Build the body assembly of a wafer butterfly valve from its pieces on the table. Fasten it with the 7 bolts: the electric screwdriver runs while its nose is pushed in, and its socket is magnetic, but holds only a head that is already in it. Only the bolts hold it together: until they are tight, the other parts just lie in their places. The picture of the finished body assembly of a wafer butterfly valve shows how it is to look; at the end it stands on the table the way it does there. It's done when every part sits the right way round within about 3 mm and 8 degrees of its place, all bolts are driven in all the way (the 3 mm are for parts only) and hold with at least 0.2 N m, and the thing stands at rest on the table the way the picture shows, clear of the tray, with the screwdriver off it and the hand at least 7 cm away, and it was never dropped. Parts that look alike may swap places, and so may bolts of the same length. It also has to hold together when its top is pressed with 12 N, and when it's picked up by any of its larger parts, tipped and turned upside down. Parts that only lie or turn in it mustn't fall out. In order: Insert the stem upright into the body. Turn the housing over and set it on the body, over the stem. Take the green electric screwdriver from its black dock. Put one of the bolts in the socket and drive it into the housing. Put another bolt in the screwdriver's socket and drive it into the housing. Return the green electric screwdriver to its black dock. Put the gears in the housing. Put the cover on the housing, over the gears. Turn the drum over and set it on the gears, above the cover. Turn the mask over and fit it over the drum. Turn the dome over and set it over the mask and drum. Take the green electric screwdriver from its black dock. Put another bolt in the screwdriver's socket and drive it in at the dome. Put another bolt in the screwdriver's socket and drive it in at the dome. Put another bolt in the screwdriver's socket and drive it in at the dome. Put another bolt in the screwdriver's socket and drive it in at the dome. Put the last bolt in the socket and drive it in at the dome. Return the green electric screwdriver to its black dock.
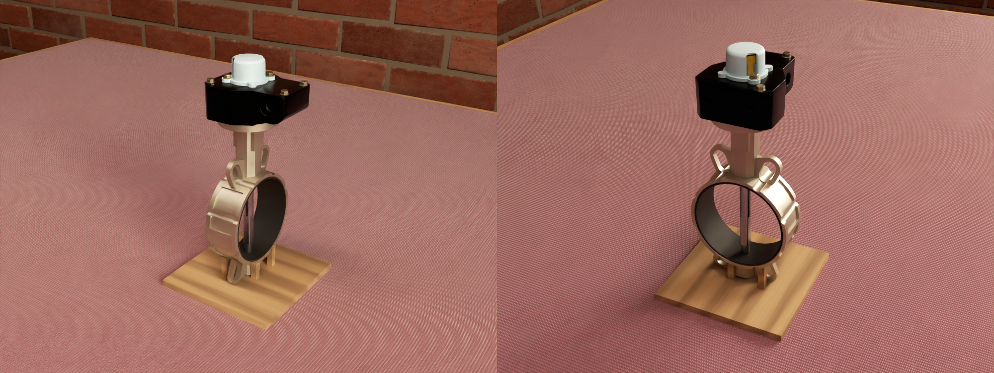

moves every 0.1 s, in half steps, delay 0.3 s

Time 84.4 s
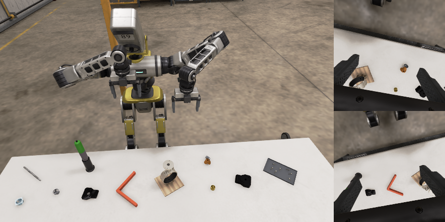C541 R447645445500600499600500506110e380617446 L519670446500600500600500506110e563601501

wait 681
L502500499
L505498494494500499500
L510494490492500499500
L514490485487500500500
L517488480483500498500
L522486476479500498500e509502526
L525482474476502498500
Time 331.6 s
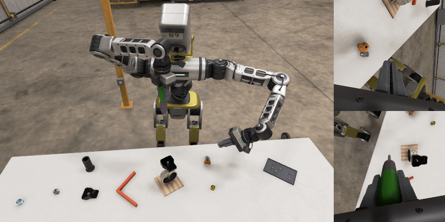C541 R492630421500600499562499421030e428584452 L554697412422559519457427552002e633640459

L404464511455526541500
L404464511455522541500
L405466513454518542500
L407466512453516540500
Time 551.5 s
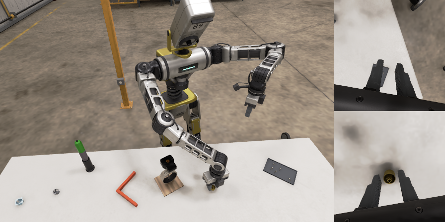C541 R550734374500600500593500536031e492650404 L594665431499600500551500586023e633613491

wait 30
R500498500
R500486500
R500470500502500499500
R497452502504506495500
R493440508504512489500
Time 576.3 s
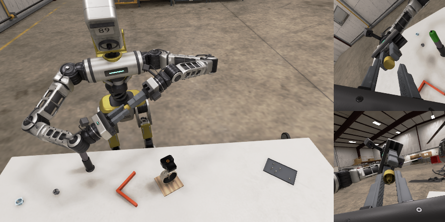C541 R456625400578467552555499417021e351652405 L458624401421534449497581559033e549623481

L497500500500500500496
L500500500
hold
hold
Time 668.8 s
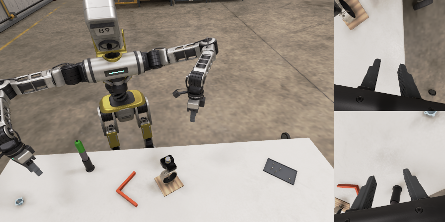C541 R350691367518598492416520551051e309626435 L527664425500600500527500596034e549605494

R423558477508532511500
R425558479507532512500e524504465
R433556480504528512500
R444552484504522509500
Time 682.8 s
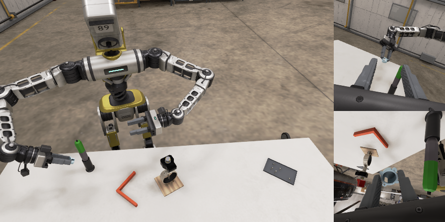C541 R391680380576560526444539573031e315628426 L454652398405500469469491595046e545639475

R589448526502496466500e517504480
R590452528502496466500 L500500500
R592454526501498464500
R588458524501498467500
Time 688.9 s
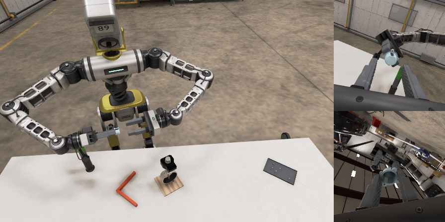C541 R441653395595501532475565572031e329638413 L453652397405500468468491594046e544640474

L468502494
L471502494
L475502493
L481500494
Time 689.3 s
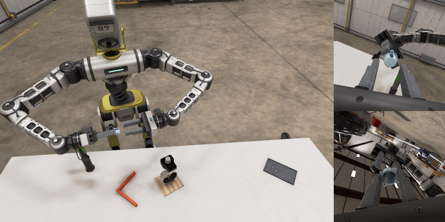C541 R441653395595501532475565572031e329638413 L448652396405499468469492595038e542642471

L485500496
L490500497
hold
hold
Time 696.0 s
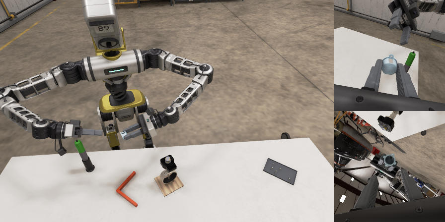C541 R428649390592538512463572559043e317624422 L453659392410533470471507595027e541622466

R481482491472514546500 L568532484499514438500
R481480491473512545500e520448493 L569528486502516439500
R484484495479510538500 L569526486505520439500
R489484496484508532500 L571526485506522441500e456476468
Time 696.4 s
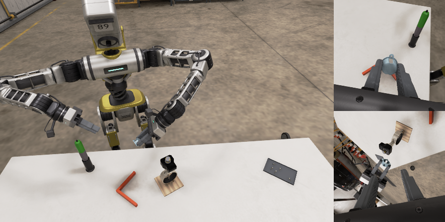C541 R425644388574567489445568548043e318613422 L468666389432570478487518598027e536604462

R493490498491504519500 L571526485509522441500e461494464
L568528487511522444500e463508463
R500500500500500500500 L559526489511520452500
L548526491511518462500e467514469
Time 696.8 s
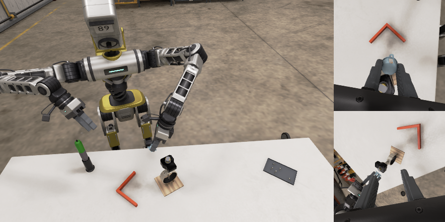C541 R422641387556579477433560543043e322605421 L481671386463592488507516599027e528598457

L534528495508514474500e483524478
L519530496504508485500
L509526498501504492500
L502522499
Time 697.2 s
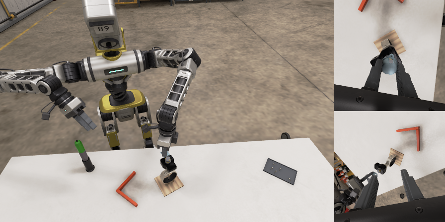C541 R422641387555580476433560544043e323605421 L494677384494600499524502597027e520600450

L500514500
hold
hold
hold
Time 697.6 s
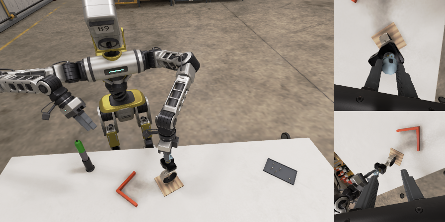C541 R422641387555580476433560543043e323605420 L496682383500600500527500596027e519604448

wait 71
L500502500498500501500
L500504503490500503500
L501504504481500504500
R500500500 L502504503478500507500
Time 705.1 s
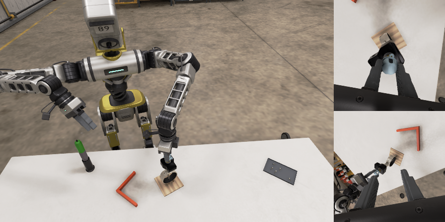C541 R422641387555580476433560543043e323605421 L496682383499600500527500596027e519604448

L501506502482500506500e533504525
L500506500
L500506500e508512504
L498504501500500500500
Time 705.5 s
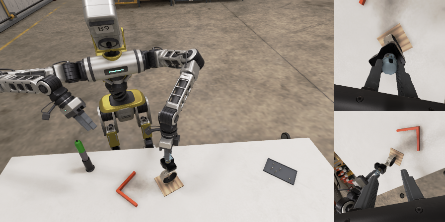C541 R422641387555580476433560543043e323605421 L496683384496599487527514595027e524603452

L500502500
hold
L499502498
hold
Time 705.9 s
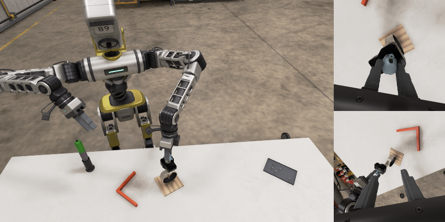C541 R422641387555580476433560544043e323605421 L496684384495599485526516595027e527605454

L498500497
L500500497502500499500
L500502497506500498500
L499504498512500496500
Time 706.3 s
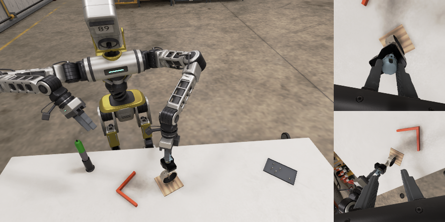C541 R422641387555580476433560543043e323605421 L496684384495599485526516595027e527605453

L499504498516500495500
L500504500519500496500
L500502500516500495500
L498502501509500496500
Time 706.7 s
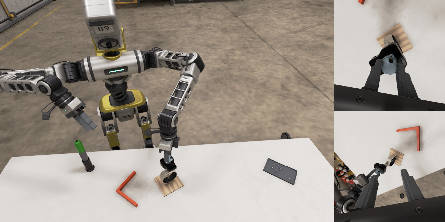C541 R422641387555580476433560543043e323605421 L496685383497600491527509596027e525606451

hold
L500500500
hold
hold
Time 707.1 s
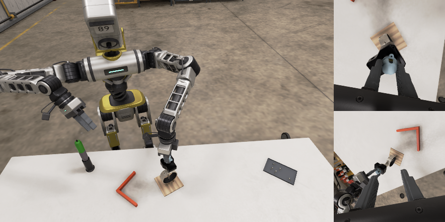C541 R422641387555580476433560543043e323605420 L496686383500600501527499596027e520608447

L500500500
L500504500
L500508500
L500510500
L500510500
L500508500
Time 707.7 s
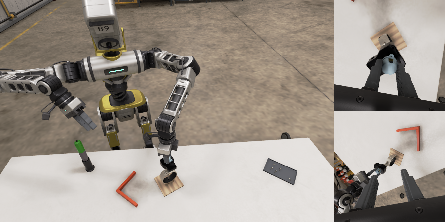C541 R422641387555580476433560543043e323605421 L496686383500600501527499596027e520608447

L501506502
L503504500
L503504500
hold
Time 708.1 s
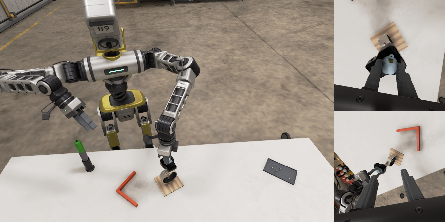C541 R422641387555580476433560544043e323605421 L496688383500600501527499596027e520609446

L501502502
hold
L498502501
hold
L499502498
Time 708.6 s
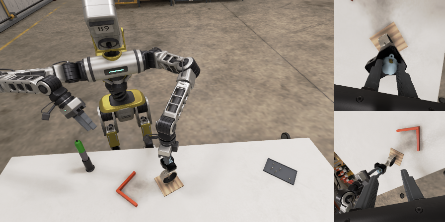C541 R422641387555580476433560543043e323605421 L496688383500600501527499596027e520609447

hold
L500504497
L502502499
L503502500
L504502502
hold
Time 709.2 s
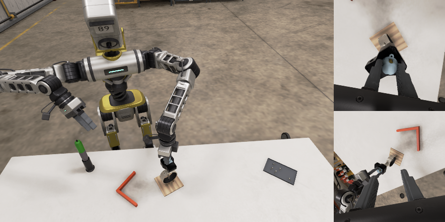C541 R422641387555580476433560543043e323605421 L496689383500600501527499596027e520610446

L501504502
hold
hold
hold
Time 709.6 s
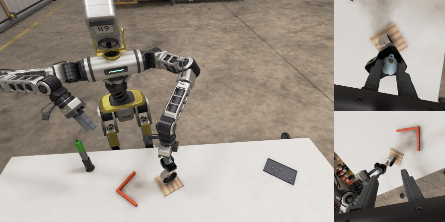C541 R422641387555580476433560543043e323605420 L496689383500600501527499596027e520609446

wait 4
L501504502502500499515
L501504502502500499510
hold
L501504502500500500500
hold
hold
L499494498
L499482498
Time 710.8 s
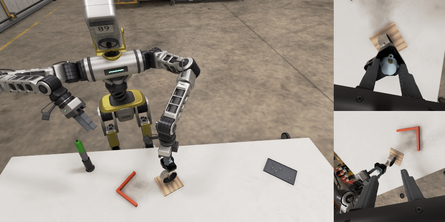C541 R422641387555580476433560543043e323605421 L496689383500600501527499596037e520610446

L500470500
L501464502
L500460500
L500462500
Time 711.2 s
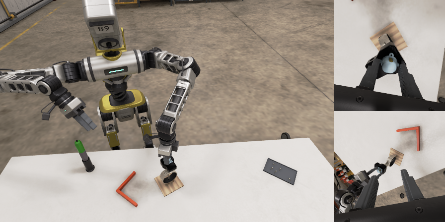C541 R422641387555580476433560543043e323605421 L496686383500600501527499596037e520608447

L500470500
L500484500
hold
hold
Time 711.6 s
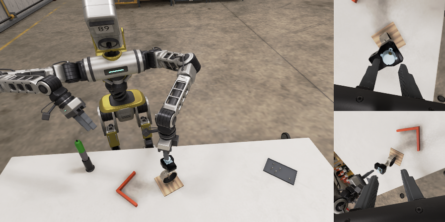C541 R422641387555580476433560543043e323605421 L496678383500600501527499596037e520605448

hold
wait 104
R494508505499498506503 L506496508
R477522512501494514500 L519490526
R459536523501488522504 L533484545
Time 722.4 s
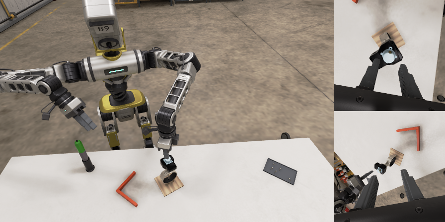C541 R422641387555580476433560543043e323605421 L496677383500600501527499596037e520604448

R447546529501484529500 L544478559e549472556
R438554531503480535505 L550474567
R433560534506478538500 L554474572501500502500
R430562537507476540505 L556474576
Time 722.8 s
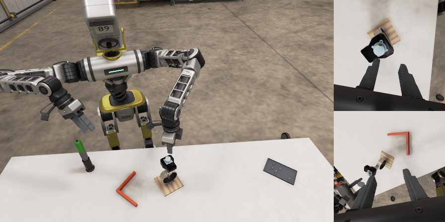C541 R416646390547586480423551539050e322606421 L501675390500600501527499596037e525602453

R430560537509476538500e492506506 L554474577e555504584
R435556533509478536504 L553474575500500500500
R443552527510480530500 L554474572
R455548523509484523500 L549478566
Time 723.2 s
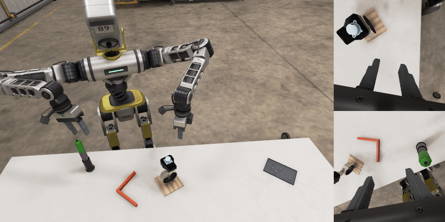C541 R401660398523597489407525526060e319608423 L513669406499600500527500596037e537597469

R468542517505488516500 L541482555
R481534511503492510500 L529488539
R492524506502498506500 L513494518
R497516500501500502504 L502498503
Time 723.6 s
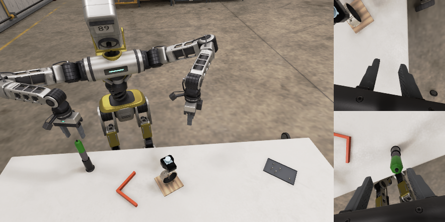C541 R389671404504600498401504514064e318610424 L524664422499600500527501596037e547600488

L500500500
R500502500500500500497 L500500500500500500500
hold
hold
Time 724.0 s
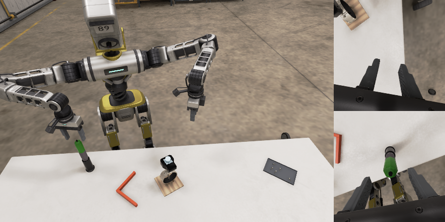C541 R388676405500600499401500511068e318612423 L526662425500600500527500596037e549601494

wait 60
R500500500500498500488
R498510501500490500500
R498520501500482500478
R498526501500480500500
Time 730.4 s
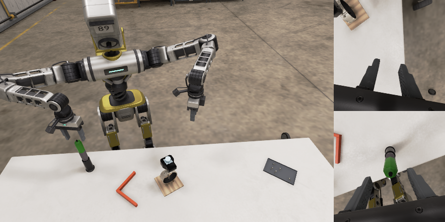C541 R388676405500600499401500510066e318612423 L526662425499600500527500596037e549601494

R498528501500482500500
R498528501500488500500e502502499
R498524501500494500500
R500520500
